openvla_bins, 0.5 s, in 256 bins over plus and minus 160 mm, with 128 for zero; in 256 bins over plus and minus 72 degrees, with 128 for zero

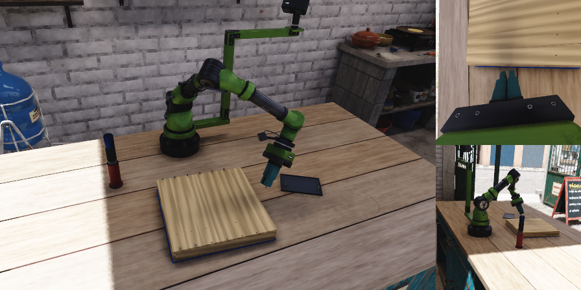R 162 123 1045, -40 91 7, -49 -28 82, 6. Camera 751, 5 -84 -55

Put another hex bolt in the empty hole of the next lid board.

73 152 84 134 183 126 0
